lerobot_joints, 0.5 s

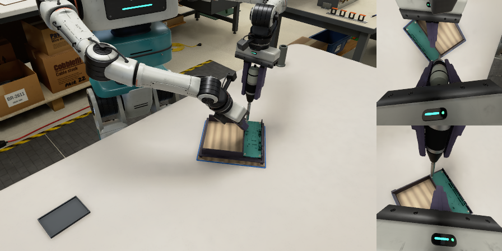R joints 74 -8 -98 51 -67 50 -60, 468 226 55, -12 61 -78, 96 26 6, 0. L joints 74 59 -72 111 85 -96 -13, 425 274 149, -1 -3 -100, -89 -45 2, 37. Torso joints 350. Base. Camera 1157 -319 718, -71 35 -61, 45 89 -1
{"right_j1.pos": 74.4, "right_j2.pos": -8.3, "right_j3.pos": -97.6, "right_j4.pos": 50.8, "right_j5.pos": -67.1, "right_j6.pos": 49.6, "right_j7.pos": -60.3, "right_grip.pos": 0, "left_j1.pos": 74.4, "left_j2.pos": 59.0, "left_j3.pos": -72.3, "left_j4.pos": 110.7, "left_j5.pos": 85.3, "left_j6.pos": -96.1, "left_j7.pos": -13.2, "left_grip.pos": 29, "t1.pos": 350.4, "forward.pos": 0.0, "left.pos": 0.0, "turn_left.pos": 0.0}

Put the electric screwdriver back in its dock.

{"right_j1.pos": 73.7, "right_j2.pos": -8.9, "right_j3.pos": -97.8, "right_j4.pos": 49.5, "right_j5.pos": -67.3, "right_j6.pos": 49.6, "right_j7.pos": -60.9, "right_grip.pos": 0, "left_j1.pos": 75.1, "left_j2.pos": 58.7, "left_j3.pos": -71.8, "left_j4.pos": 110.3, "left_j5.pos": 86.1, "left_j6.pos": -97.1, "left_j7.pos": -13.3, "left_grip.pos": 16, "t1.pos": 350.0, "forward.pos": 0.0, "left.pos": 0.0, "turn_left.pos": 0.0}
